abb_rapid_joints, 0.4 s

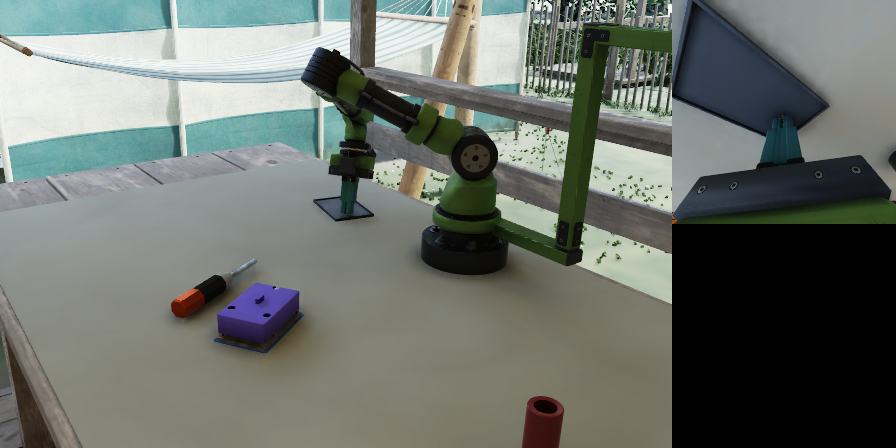R joints 35 61 -73 118 40 97 149, 56 -326 19, 25 19 -95, -61 79 -1, 2. Camera 923 906 548, -53 -77 -35, -83 56 1
MoveAbsJ [34.7,61.3,-72.9,118.3,40.1,97.2,148.9], vmax, fine, tool0;
g_MoveTo 1.7;

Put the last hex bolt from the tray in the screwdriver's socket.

MoveAbsJ [34.1,59.8,-74.1,118.2,38.1,98.0,149.4], vmax, fine, tool0;
g_MoveTo 2.9;
